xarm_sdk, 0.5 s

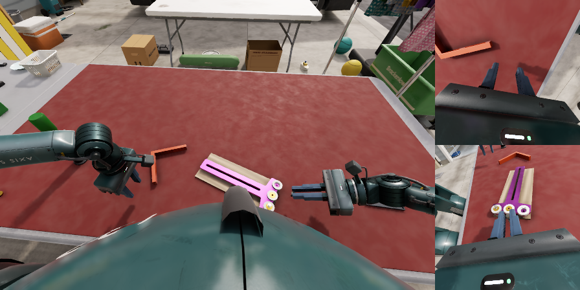R 343 -199 829, 8 90 -42, 100 -8 0, 11. L 315 278 828, 1 0 -100, -100 9 -1, 38. Base. Camera 105 7 1316, 63 6 -78, 10 -100 0
right.set_servo_cartesian([343.0, -198.6, 829.2, -179.8, -65.1, 84.9])
right.set_gripper_position(82)
left.set_servo_cartesian([315.3, 278.2, 828.4, -179.6, 0.0, -95.1])
left.set_gripper_position(295)
base.move(0.0, 0.0, 0.0)

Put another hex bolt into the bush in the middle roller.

right.set_servo_cartesian([343.7, -195.4, 821.4, -179.4, -65.3, 84.6])
right.set_gripper_position(2)
left.set_servo_cartesian([304.2, 399.2, 826.8, -179.6, 0.0, -95.0])
base.move(0.0, -0.1, 0.0)
